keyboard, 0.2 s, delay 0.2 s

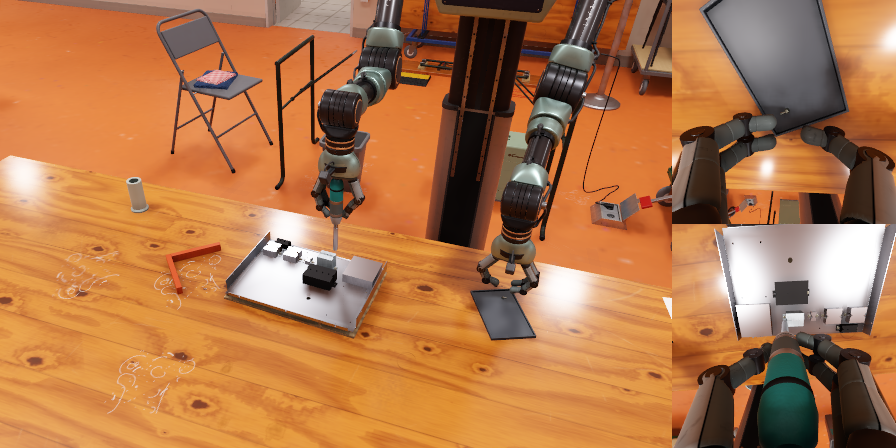R 14 648 988, -1 100 -2, -93 0 37, 19, tips 0 -18 144, 12 20 146, -12 15 145. L 394 799 911, 7 100 3, -92 5 39, 23, tips 0 25 129, 12 -15 130, -12 -15 131. Base. Camera 827, 1 57 82, 100 -2 0

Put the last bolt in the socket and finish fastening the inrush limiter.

R> x15 L> x13 thumb 0 1 -2 index 0 3 -2 middle 0 5 -2
